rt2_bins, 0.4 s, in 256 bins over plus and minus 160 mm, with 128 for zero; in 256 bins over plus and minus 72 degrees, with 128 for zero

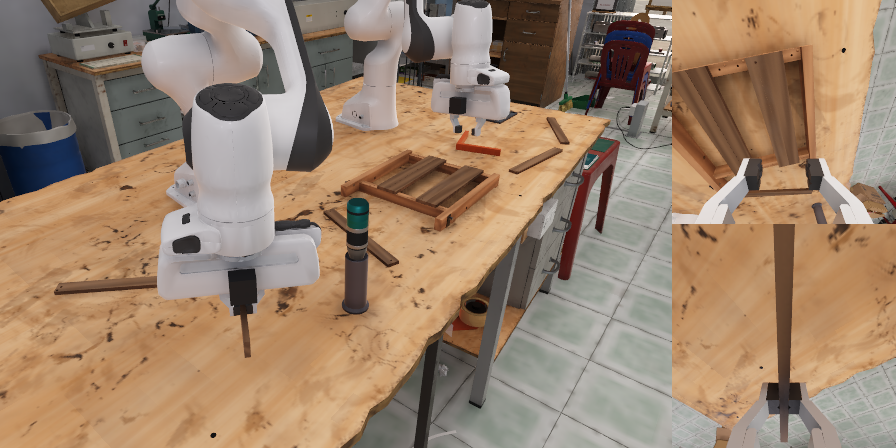R 528 -730 136, -5 -1 -100, 64 76 -4, 7. L 506 45 160, 12 -7 -99, 97 -21 13, 38. Camera 935 -1072 560, -51 70 -50, 80 59 0

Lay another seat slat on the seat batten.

0 150 161 192 126 137 116 242 143 131 195 123 106 102 133
